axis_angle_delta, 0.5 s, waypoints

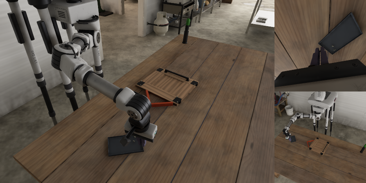R 780 -286 63, -3 17 -98, -99 -17 0, 5. Base. Camera 1025 -690 672, -44 66 -60, 83 56 0

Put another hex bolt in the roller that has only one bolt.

position: 0.0 0.0 0.0; gripper: 0.5
base: 0.0 10.2 -0.1
